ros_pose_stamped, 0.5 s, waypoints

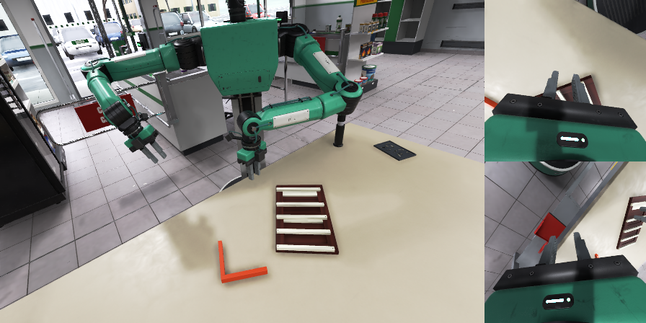R 483 -358 189, 0 41 -91, 0 91 41, 33. L 542 4 110, 0 0 -100, -73 68 0, 26. Base. Camera 1260 6 643, -84 -5 -55, 1 99 -11
right_pose: {position: {x: 0.4828, y: -0.3576, z: 0.1893}, orientation: {x: 0.002, y: 0.977, z: 0.211, w: 0.001}}
right_gripper: {position: 0.0325}
left_pose: {position: {x: 0.5423, y: 0.0040, z: 0.1102}, orientation: {x: -0.401, y: 0.916, z: 0.000, w: 0.002}}
left_gripper: {position: 0.0265}
base: {forward: 0.0000, left: 0.0000, turn_left: 0.000}

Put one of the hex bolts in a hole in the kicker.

right_pose: {position: {x: 0.4827, y: -0.3573, z: 0.1894}, orientation: {x: 0.002, y: 0.977, z: 0.211, w: 0.002}}
left_pose: {position: {x: 0.5184, y: 0.0770, z: 0.1073}, orientation: {x: -0.465, y: 0.885, z: -0.029, w: 0.005}}
left_gripper: {position: 0.0067}
